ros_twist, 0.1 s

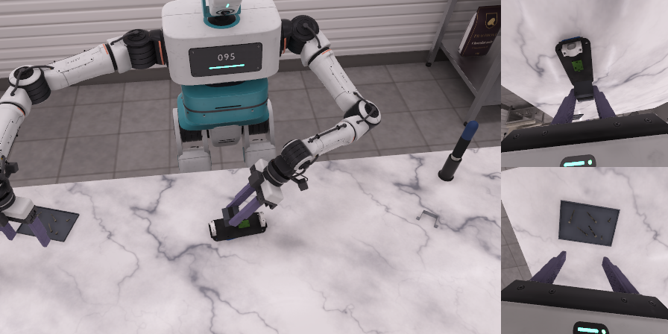R 456 -590 812, 0 0 -100, 36 93 0, 90. L 483 -34 834, 7 -65 -76, 100 4 6, 40. Base. Camera 1164 -101 1821, -65 11 -76, 16 99 0

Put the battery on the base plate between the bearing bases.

right_twist: {linear: {x: 0.000, y: 0.000, z: 0.000}, angular: {x: 0.00, y: 0.00, z: 0.00}}
right_gripper: {position: 0.090}
left_twist: {linear: {x: -0.006, y: -0.040, z: -0.094}, angular: {x: -0.16, y: 0.11, z: -0.01}}
left_gripper: {position: 0.030}
cmd_vel: {linear: {x: 0.000, y: 0.000}, angular: {z: 0.00}}
